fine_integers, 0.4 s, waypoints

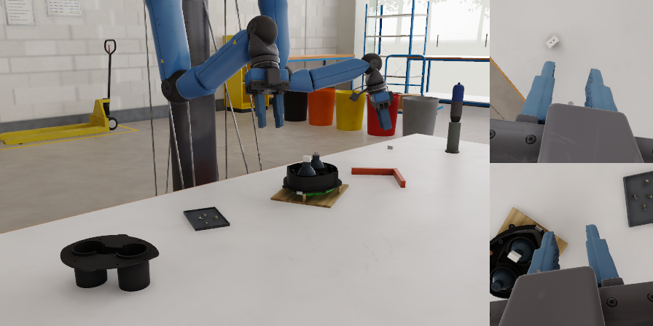R 484 -179 206, 35 -19 -92, -35 -93 6, 32. L 331 518 94, 21 18 -96, 74 -67 3, 36. Base. Camera 1272 -910 389, -75 62 -25, 64 77 -1
48373,-17896,20641,29101,-5136,5768,3239,33129,51797,9388,-27656,-12398,-4088,3605,0,0,0

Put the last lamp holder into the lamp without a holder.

48390,-17908,20652,29048,-5184,5739,3239,33325,52701,8935,-30950,-4065,-5121,3605,-4,-8,-1
